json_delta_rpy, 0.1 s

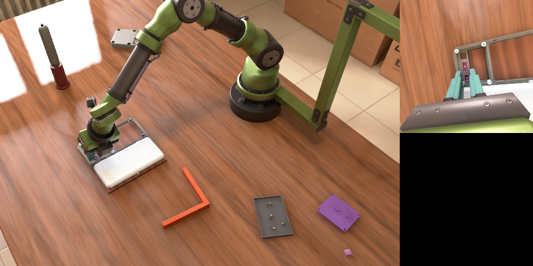R 516 -99 31, 17 -34 -93, -99 -1 -17, 19. Camera 687 625 912, -39 -52 -76, -80 59 0

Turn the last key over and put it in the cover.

{"arm": {"position": {"x": -0.4, "y": 0.3, "z": 3.5}, "grip": 0.33}}
